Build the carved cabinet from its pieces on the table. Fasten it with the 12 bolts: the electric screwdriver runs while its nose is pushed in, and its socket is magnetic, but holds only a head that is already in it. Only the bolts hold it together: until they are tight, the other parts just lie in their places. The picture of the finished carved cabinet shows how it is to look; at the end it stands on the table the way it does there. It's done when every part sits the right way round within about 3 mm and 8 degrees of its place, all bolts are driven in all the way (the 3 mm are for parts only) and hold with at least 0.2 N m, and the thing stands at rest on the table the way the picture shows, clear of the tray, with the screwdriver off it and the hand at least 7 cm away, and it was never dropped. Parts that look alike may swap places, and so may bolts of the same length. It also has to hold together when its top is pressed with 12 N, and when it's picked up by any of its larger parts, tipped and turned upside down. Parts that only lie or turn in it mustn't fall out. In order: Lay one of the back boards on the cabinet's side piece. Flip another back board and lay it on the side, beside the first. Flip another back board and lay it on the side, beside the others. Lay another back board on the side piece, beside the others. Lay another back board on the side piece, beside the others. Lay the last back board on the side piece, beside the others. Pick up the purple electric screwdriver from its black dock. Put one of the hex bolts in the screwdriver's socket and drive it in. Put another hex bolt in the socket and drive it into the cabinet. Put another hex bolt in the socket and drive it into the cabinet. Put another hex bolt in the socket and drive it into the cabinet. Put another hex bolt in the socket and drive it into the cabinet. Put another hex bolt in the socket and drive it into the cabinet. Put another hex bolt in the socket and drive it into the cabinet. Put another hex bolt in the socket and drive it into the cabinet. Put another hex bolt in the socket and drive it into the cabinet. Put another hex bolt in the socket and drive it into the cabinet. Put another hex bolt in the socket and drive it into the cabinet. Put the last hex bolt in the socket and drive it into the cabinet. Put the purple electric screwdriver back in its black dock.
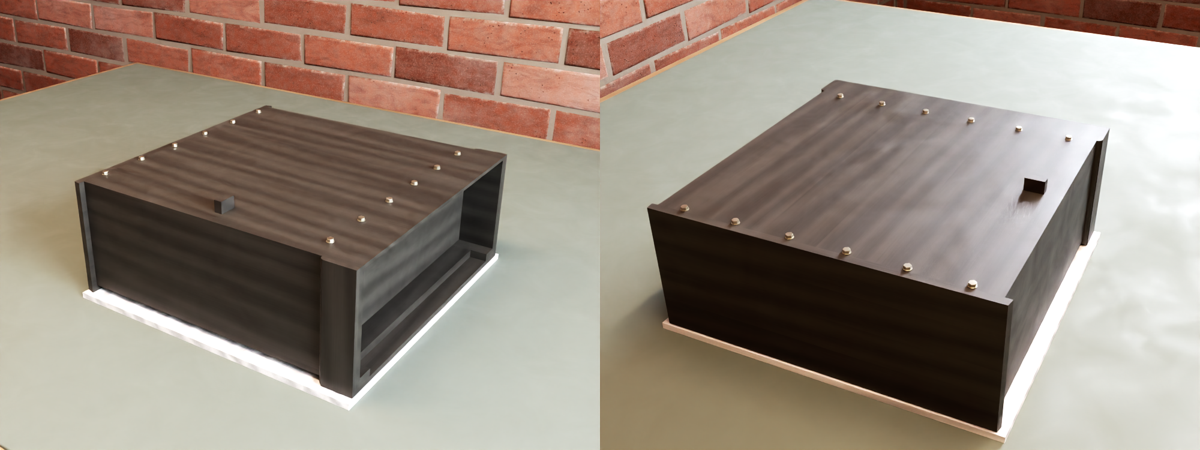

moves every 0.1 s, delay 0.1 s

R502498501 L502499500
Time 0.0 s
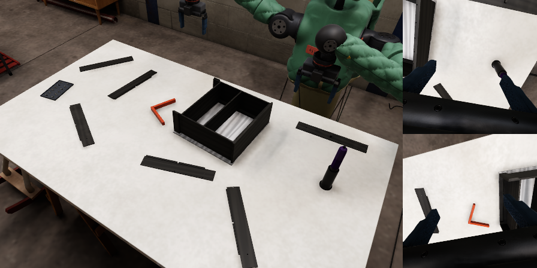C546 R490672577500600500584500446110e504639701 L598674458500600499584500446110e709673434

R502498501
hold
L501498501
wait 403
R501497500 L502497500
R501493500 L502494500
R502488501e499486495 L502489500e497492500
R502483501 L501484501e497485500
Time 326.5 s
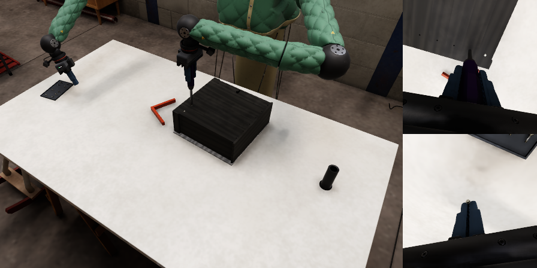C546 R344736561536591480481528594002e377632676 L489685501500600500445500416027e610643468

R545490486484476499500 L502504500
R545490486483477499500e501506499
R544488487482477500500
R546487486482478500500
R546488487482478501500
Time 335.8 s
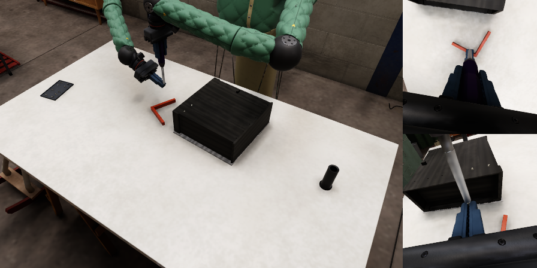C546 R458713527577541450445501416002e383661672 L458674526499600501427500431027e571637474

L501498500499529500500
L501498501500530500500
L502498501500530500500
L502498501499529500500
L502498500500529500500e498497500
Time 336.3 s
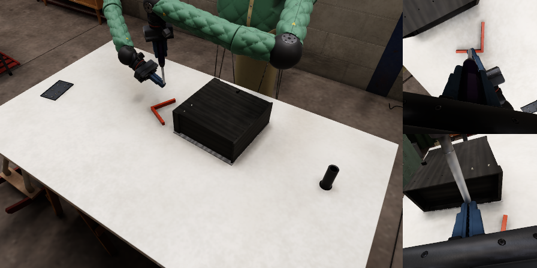C546 R458713527577541450445500416002e383661672 L458674526500600501403500477027e571636474

L502497500500527500500
L502497500500523500500
L502497501499513500500
hold
L501497500500501500500
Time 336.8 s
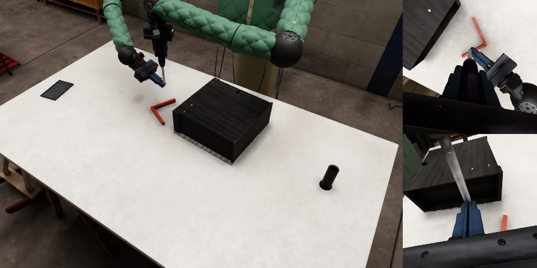C546 R458713527577541450445500416001e382661673 L458674526500600501402500518027e571634473

hold
hold
hold
L502498501
hold
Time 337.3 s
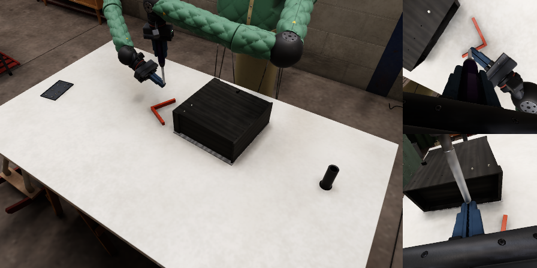C546 R457713527577541450445501416001e382661673 L457674526500600501402500519027e571634473

L502498501500496500500
L502498501500493500500
L502499501500494500500
hold
hold
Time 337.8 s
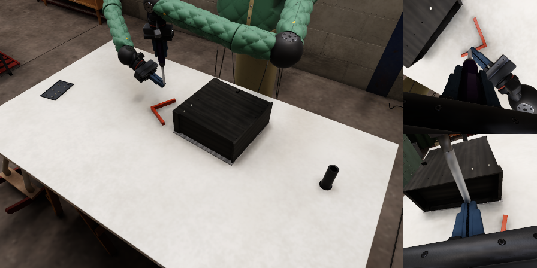C546 R458713527577541450445501416002e382661672 L458674526500600501401500513027e571635473

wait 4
L502496501
L502493503
L503490505
L503489508
L503491507
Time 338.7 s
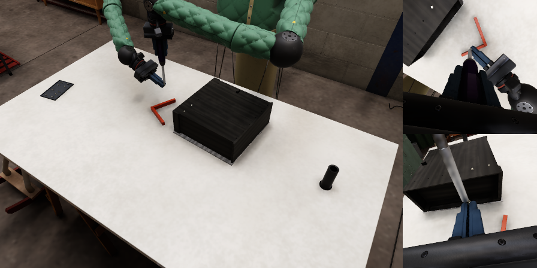C546 R457713527577541450445501416002e382661673 L458673527500600501401500512027e571634473

hold
L502497501
hold
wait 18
L501498500
L500500497
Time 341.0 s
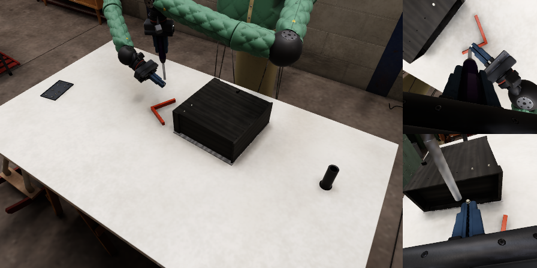C546 R457713527577541450445501416002e382661672 L458671529500600501401500512027e570633474

L499502493
L499503493
L500502496
L501501499
L502500500
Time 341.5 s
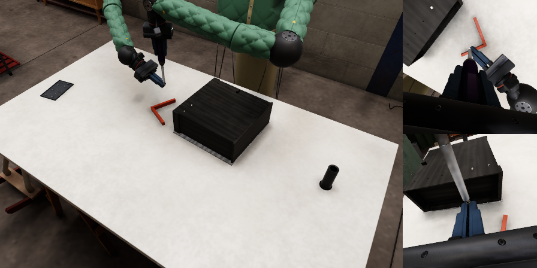C546 R457713527577541450445501416002e382661672 L457673526500600501401500512027e571634473

L502500500
L502501501
hold
hold
hold
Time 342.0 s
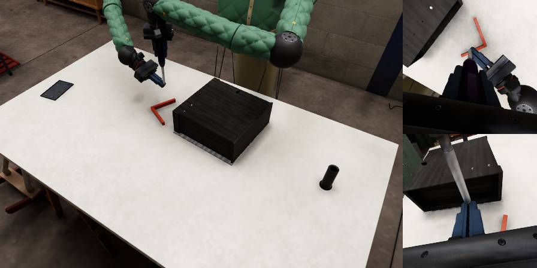C546 R458713527577541450445501416002e382661673 L458674526500600501401500512027e571635473

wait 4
L501498500500493500500
L501498500500484500500
L502498501500476500500e498502501
L502498501500472501500
L502498500500471501500
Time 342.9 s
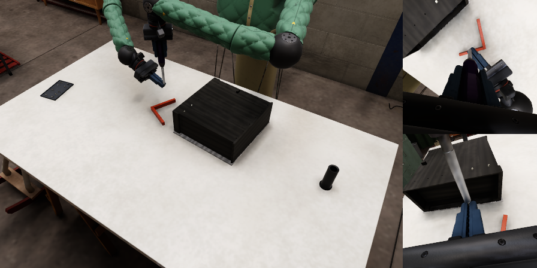C546 R457713527577541450445501416002e382661673 L457674526500600501400500493027e571635474

L502498500500471500500
L501497500500472500500
L501497501500471500500
L502498501500471500500
L502498500500471500500
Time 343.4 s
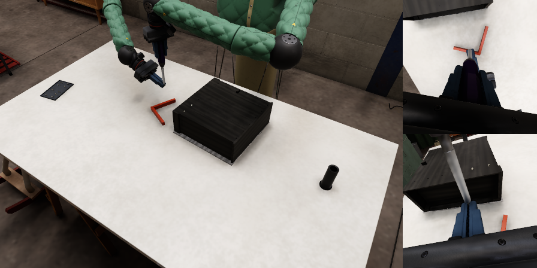C546 R458713527577541450445501416002e383661672 L458674526499600501414500449027e571637474

L502498500500472500500e497503501
L502498500500475500500
L502498500500482500500
hold
L502498501499498500500
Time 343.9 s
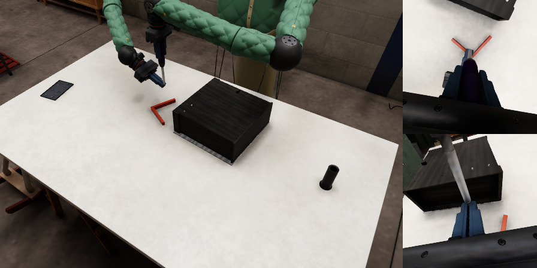C546 R458713527577541450445501416002e382661672 L458674526499600500448500414027e571638474

hold
hold
L501498500500500499500
hold
hold
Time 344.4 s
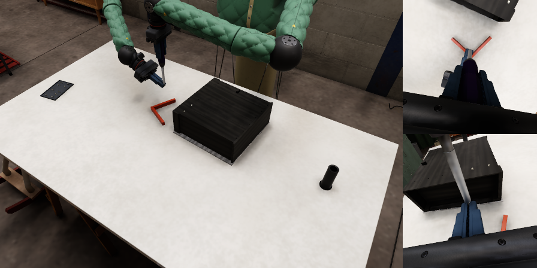C546 R458713527577541450445501416002e382661672 L458674526499600500451500413027e571638474

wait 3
L503497501
hold
L503499501
L502500501
hold
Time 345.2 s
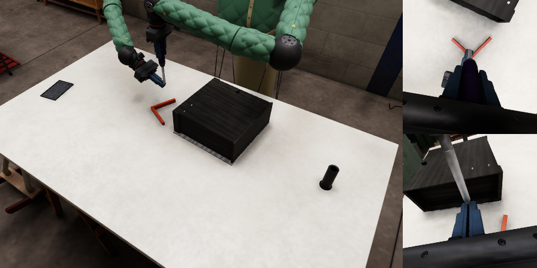C546 R458713527577541450445501416002e382661672 L458674526500600500451500413027e571638474

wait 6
L501498502
L500497502
L500498502
L501500500
hold
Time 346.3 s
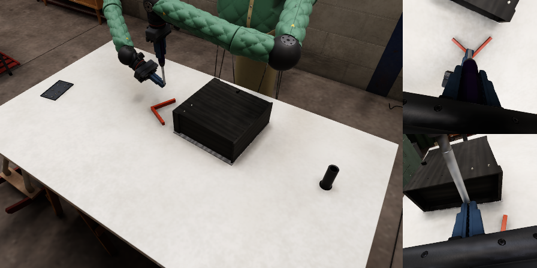C546 R457713527577541450445500416002e382661672 L458674527500600500451500413027e570638474

L502499500
hold
R501497501499500500500
hold
hold
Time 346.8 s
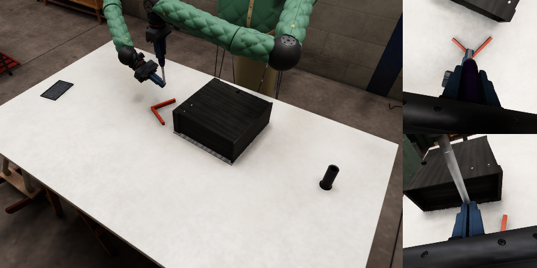C546 R457713527576541450445500416002e382661673 L458674527500600500451500413027e571638474

hold
hold
L501499500
L501497500
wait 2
L502499500500502500500
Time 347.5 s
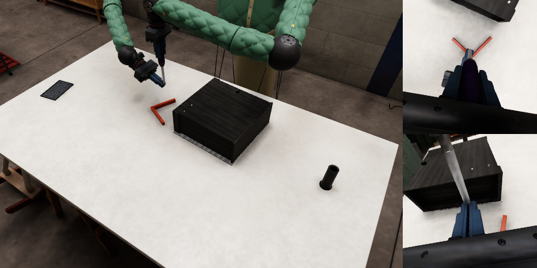C546 R457713527577541450445500416002e382661673 L458674527500600500451500413027e570638474

L502500500500511500500
R502498500 L502499500500520500500
L502499501500526500500
L502498501500528500500
L501499501500530500500e498498501
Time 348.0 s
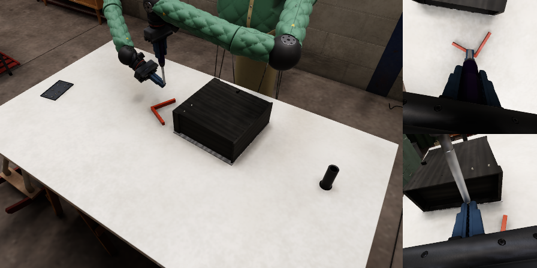C546 R458713527576541450445500416002e382661673 L458674527500600500429500430027e571637474

L501499500500530501500
L501499500500529501500
L501500501500529500500
L500498501500529500500
L501499501500529500500
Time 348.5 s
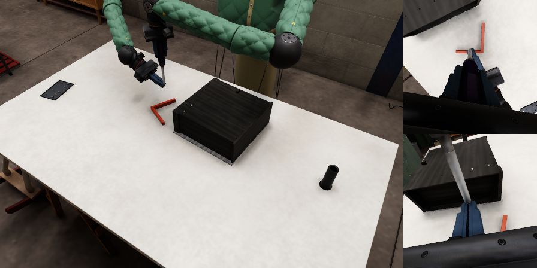C546 R458713527576541450445500416001e383660673 L457674526500600500403500475027e571636474

L502499501501527501500
L502498500500523501500e499499500
L502498500500514501500
L501498501
hold
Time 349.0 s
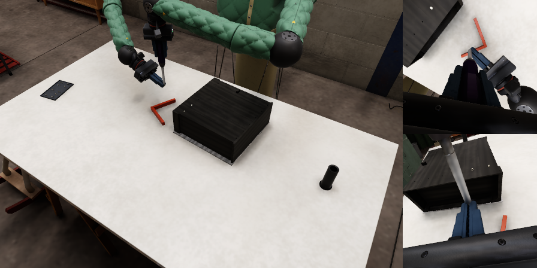C546 R458712527577540450445500416002e383661673 L458675526500600500401500512027e571634474

hold
hold
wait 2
L502494501
L503490503
L504488506
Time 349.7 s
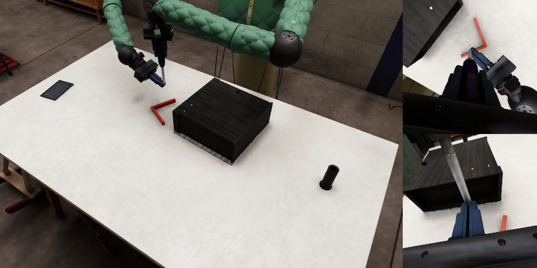C546 R458712527577540450445500416002e383661673 L457674526500600500401500512027e571634474

L505489508
L504493506
L502495503
hold
hold
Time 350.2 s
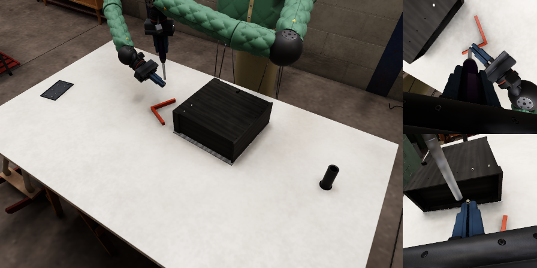C546 R458713527577540450445500416002e383661673 L459671529500600500401500512027e570633474

hold
L502498501
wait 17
L501499498
L500502495
L499504493
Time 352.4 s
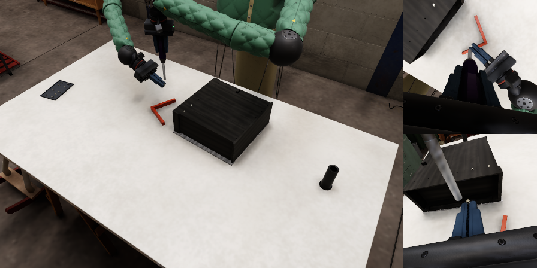C546 R458713527577540450445500416002e383661673 L458671529500600500401500512027e570633474

L499505495
L500503498
L502501500
L502499501
L502499501
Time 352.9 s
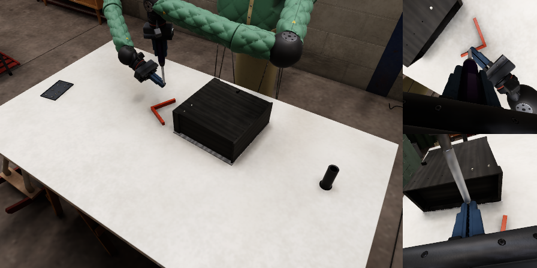C546 R458713527577540450445500416002e383661673 L458674526500600500401500512027e571634474

L501499500
L501499500
hold
hold
hold
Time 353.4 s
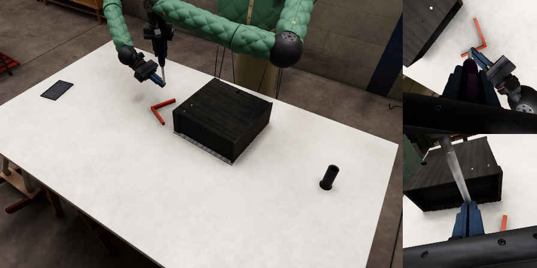C546 R457713527577541450445500416002e383661673 L458674526500600500401500512027e571635474

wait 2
L502498500501503501500
L501498500501512501500
L501498501500520501500
L501498501500527500500
L501498501500529501500e497497501
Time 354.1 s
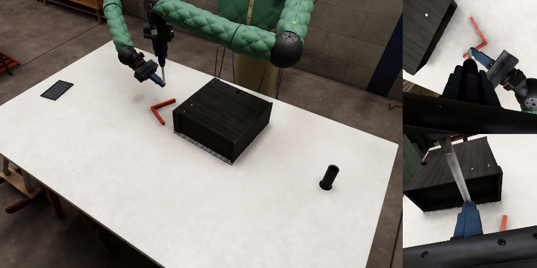C546 R457713527577541450445500416000e383661673 L458674526500600500405500531027e571635473

L501498501500529501500
L502497501500529501500
L502497501500529501500
L501497500501529501500
L501497500501529500500
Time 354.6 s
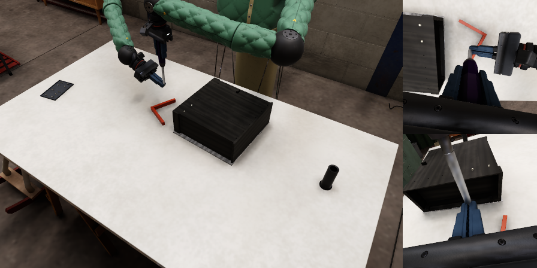C546 R458712527577540450445500416002e383660673 L458674527500600500433500574027e571633473

L501497501500529500500
L501497501500527501500
L502497501500523501500
L502497501501513501500
hold
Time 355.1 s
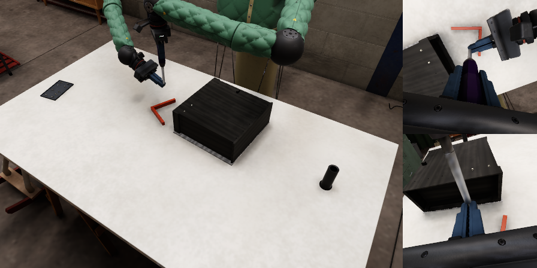C546 R457712527577540450445500416002e383660673 L458674527500600500473500596027e571632473

hold
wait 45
R502499500500500501515
R502499500500500501507
hold
hold
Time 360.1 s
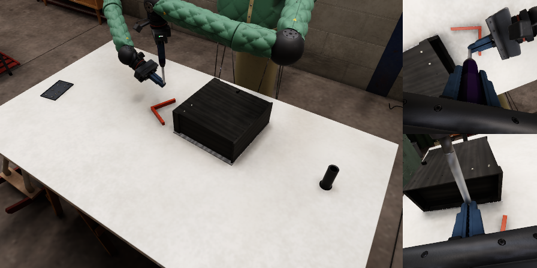C546 R458713527576541450446499416005e383660673 L458674527500600500474500596027e572632473

hold
hold
L501498500499501500500
hold
R501499501
R495499504 L503492500
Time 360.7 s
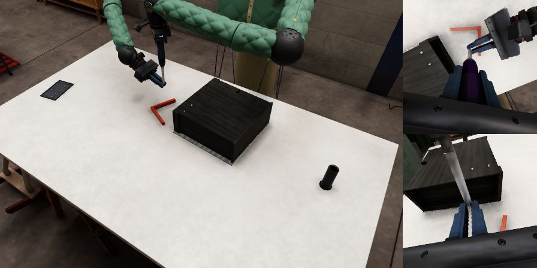C546 R458713527576541450445500416007e383660672 L457674527500600500474500597027e571632473

R488500509 L505484499
R479501513 L515483495e509492496
R472502514e500500512 L529489491
R465502511503501499500 L543498485
R457501508507503498500 L550501482
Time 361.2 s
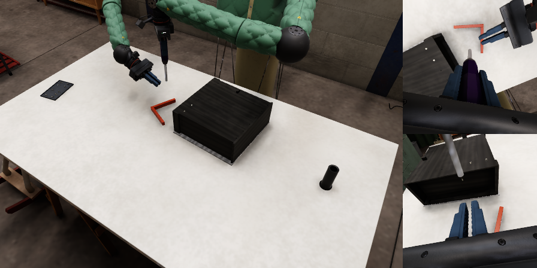C546 R450714531576541450445500416007e382660678 L463670525500600500475500597027e577629471

R458506508514506497500 L552509482
R459505508520510495500 L550509482
R461506509525513494500 L547511482
R461506509526514494500e495483494 L544513483500500499500
R462505508525514495500 L534513487
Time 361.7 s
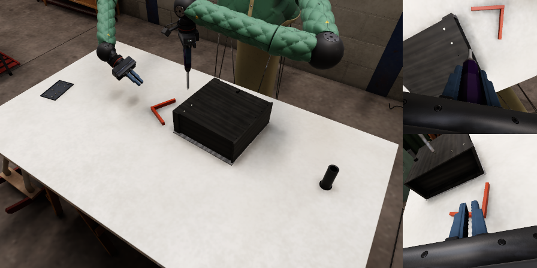C546 R428716535573548452436525428007e381653683 L487674515499600500475500597027e604632467

R461504507525515495500 L523512491
R462505507525516495500 L512508496
R461505507524517496500
R462506508524517496500
R463504509523518496500
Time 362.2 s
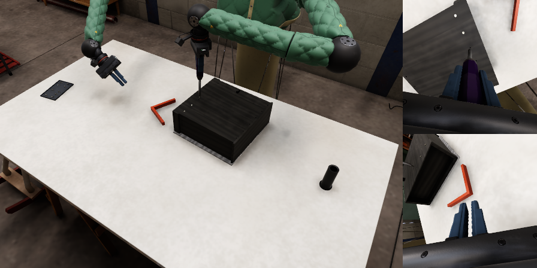C546 R407720539566562457425557466007e379645683 L498680511500600500475500597027e615635467

R464504509523518497500
R463505509522519497500e497490487
R464506508522520498500
R463504508521520498500
R462504508521521498500
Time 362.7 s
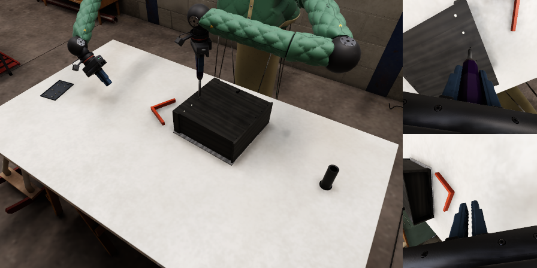C546 R388723544558573464427566516007e378639681 L498680511500600500475500597027e616635467

R462505508520521499500
R461506508520523499500
R461505508519523499500
R461505508519523500500
R462504507519523501500e498494476
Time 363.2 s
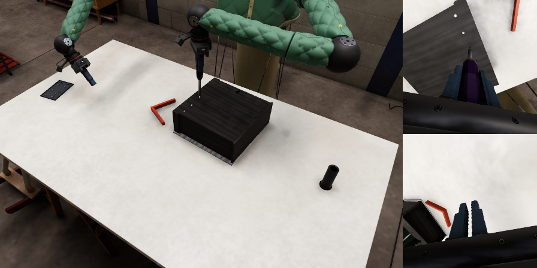C546 R367727548548582471446555564007e378635677 L497680511500600500475500597027e615635466

R463504507517524501500 Le497499500
R463505508516524501500e499497476 L502498500
R462505509516524502500
R462509509516525502500
R462505507515526503500
